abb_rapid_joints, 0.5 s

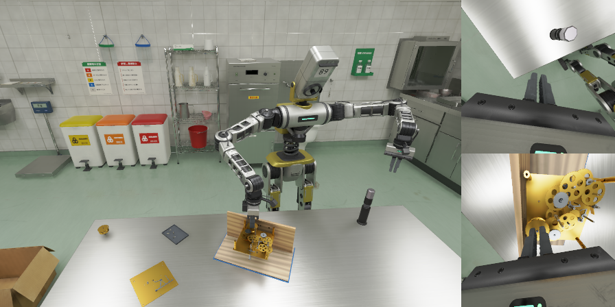R joints 70 65 -86 82 83 -75 -54, 455 -424 903, 0 0 -100, 94 -33 0, 7. L joints 110 61 -110 104 99 -85 -9, 431 298 1055, -1 -1 -100, -77 -64 1, 7. Torso joints 483. Base. Camera 1222 -718 1650, -87 22 -44, 25 97 0
T_ROB_R: MoveAbsJ [70.0,65.4,-86.0,81.7,83.3,-75.0,-53.7], vmax, fine, tool0;
T_ROB_R: g_MoveTo 7.3;
T_ROB_L: MoveAbsJ [110.1,61.2,-110.4,104.5,99.1,-85.1,-8.9], vmax, fine, tool0;
T_ROB_L: g_MoveTo 6.6;
Set_torso [482.9];
Set_base [0.0,0.0,0.0];

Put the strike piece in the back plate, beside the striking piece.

T_ROB_R: MoveAbsJ [71.1,66.2,-85.4,83.0,83.5,-76.7,-53.5], vmax, fine, tool0;
T_ROB_R: g_MoveTo 8.7;
T_ROB_L: g_MoveTo 8.3;
